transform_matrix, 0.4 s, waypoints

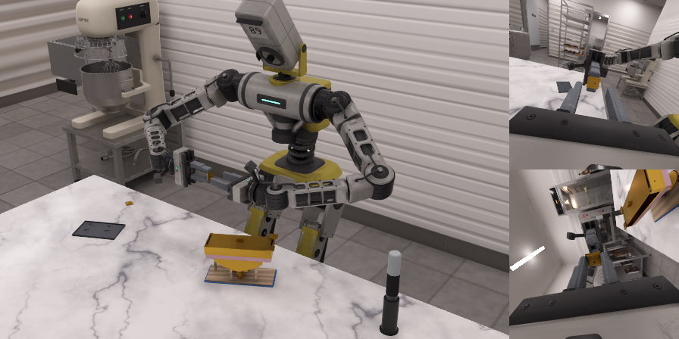R 410 -12 250, 0 100 0, 0 0 -100, 25. L 408 39 251, 0 -100 -1, -100 0 0, 44. Base. Camera 1642 1181 1031, -71 -58 -41, -63 78 -2
right matrix: 1.000 0.000 -0.004 0.410 0.004 0.001 1.000 -0.012 0.000 -1.000 0.001 0.250; gripper: 0.025
left matrix: 0.003 -1.000 -0.005 0.408 -0.006 0.005 -1.000 0.039 1.000 0.003 -0.006 0.251; gripper: 0.044
base: 0.000 0.000 0.000

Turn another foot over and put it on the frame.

right gripper: 0.015
left matrix: 0.004 -1.000 0.002 0.411 0.002 -0.002 -1.000 0.007 1.000 0.004 0.002 0.251
